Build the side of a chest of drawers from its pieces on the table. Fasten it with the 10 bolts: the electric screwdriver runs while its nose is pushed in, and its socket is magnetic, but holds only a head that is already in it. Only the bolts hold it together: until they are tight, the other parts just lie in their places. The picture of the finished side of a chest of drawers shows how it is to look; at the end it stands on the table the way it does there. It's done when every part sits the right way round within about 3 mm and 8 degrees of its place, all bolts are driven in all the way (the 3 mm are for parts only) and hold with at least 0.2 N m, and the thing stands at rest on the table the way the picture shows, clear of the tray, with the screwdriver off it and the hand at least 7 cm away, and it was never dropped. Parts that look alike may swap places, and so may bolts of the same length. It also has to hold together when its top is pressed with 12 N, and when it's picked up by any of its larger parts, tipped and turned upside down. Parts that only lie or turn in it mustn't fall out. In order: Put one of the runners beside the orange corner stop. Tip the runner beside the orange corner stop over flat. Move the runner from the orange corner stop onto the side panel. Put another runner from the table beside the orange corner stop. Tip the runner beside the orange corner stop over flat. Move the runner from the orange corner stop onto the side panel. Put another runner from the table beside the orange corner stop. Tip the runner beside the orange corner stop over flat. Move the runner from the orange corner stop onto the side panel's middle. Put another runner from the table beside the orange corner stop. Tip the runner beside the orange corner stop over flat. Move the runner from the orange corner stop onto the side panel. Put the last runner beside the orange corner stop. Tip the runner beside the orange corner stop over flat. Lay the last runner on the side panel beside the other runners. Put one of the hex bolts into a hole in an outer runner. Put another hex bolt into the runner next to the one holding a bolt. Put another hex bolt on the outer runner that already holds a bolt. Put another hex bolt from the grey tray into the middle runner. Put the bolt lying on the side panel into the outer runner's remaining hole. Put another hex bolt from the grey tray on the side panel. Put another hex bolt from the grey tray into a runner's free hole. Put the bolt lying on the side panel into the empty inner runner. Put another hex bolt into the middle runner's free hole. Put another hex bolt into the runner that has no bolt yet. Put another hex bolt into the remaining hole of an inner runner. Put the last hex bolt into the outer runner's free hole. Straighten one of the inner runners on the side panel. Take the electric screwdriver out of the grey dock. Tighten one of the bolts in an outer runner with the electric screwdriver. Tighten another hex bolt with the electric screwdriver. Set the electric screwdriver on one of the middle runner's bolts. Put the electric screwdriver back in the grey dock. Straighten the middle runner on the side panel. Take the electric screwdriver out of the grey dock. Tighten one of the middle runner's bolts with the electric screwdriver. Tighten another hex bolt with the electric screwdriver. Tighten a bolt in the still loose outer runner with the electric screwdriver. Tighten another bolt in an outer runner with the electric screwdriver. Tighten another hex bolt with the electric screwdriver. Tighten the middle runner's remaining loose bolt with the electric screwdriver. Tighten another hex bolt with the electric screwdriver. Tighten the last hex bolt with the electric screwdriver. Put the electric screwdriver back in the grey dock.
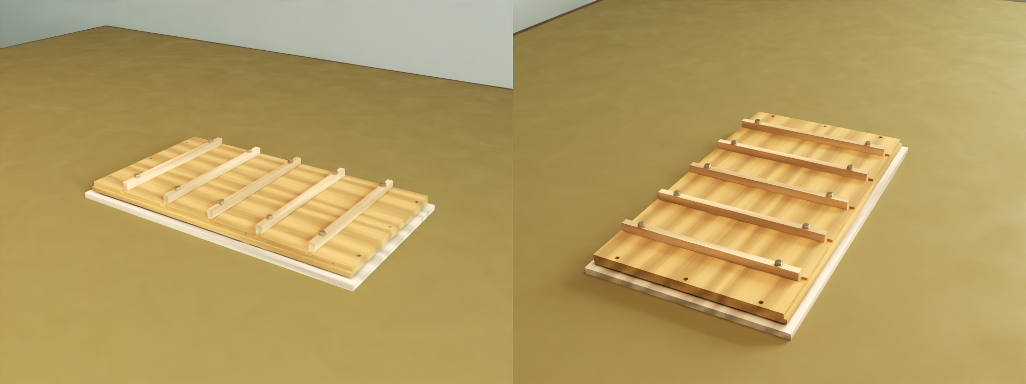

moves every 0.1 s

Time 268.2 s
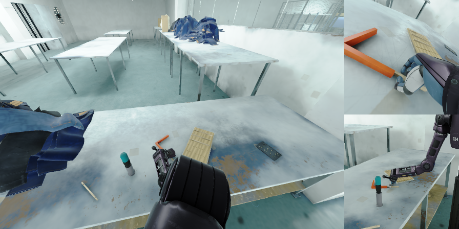C540 R495699371489597519579497561005t515527591i515553592m506536563r492534555l482532550e501633287 E430539

Rt500504500
Rt500504500i500495500
Rt500503500i500495500
Rt500503500i500495500
